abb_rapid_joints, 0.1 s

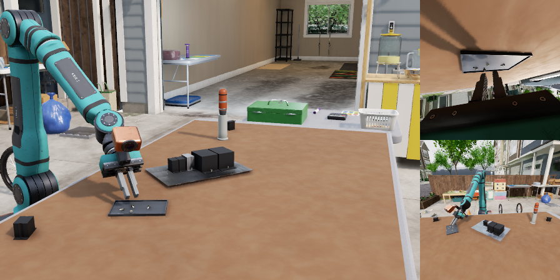R joints 26 -3 129 -67 16 80, 617 -337 41, 52 -55 -65, 72 69 0, 14. Camera 1116 -1372 475, -25 94 -25, 97 26 0
MoveAbsJ [26.1,-2.7,128.8,-67.4,16.3,79.9], vmax, fine, tool0;
g_MoveTo 13.8;

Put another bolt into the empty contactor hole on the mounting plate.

MoveAbsJ [26.0,-2.3,129.6,-78.0,15.9,90.4], vmax, fine, tool0;
